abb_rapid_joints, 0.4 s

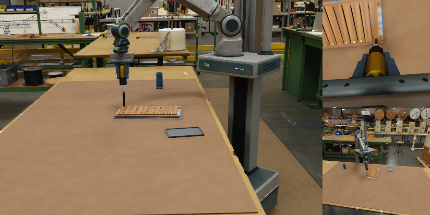R joints 47 53 27 85 -28 49 -46, 569 -295 174, 0 0 -100, 58 -81 0, 33. Torso joints 611. Base. Camera 1824 1027 547, -73 -62 -28, -65 76 -2
MoveAbsJ [47.1,53.1,26.6,85.2,-28.4,48.7,-46.3], vmax, fine, tool0;
g_MoveTo 33.3;
Set_torso [611.4];
Set_base [0.0,0.0,0.0];

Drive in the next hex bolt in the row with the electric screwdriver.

MoveAbsJ [47.0,53.2,26.4,85.3,-28.5,48.3,-46.2], vmax, fine, tool0;
g_MoveTo 23.3;
